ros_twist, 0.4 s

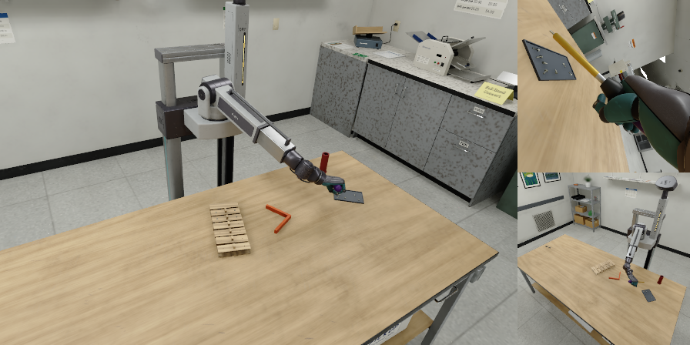R 727 298 863, 46 24 -85, 16 92 35, 0, tips 34 65 102, 19 32 74, 5 29 74, -8 26 68, -20 28 67. Base. Camera 1591 -749 1815, -69 47 -55, 53 85 6

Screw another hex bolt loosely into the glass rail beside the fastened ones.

twist: {linear: {x: -0.075, y: -0.209, z: 0.040}, angular: {x: -0.49, y: 0.33, z: -0.18}}
gripper: {position: 0.000}
thumb: {thumb_x: 0.000, thumb_y: 0.000, thumb_z: 0.000}
index: {index_x: 0.001, index_y: -0.002, index_z: -0.002}
middle: {middle_x: 0.000, middle_y: 0.000, middle_z: 0.000}
ring: {ring_x: 0.000, ring_y: 0.000, ring_z: 0.000}
little: {little_x: 0.000, little_y: 0.000, little_z: 0.000}
cmd_vel: {linear: {x: 0.000, y: 0.000}, angular: {z: 0.000}}
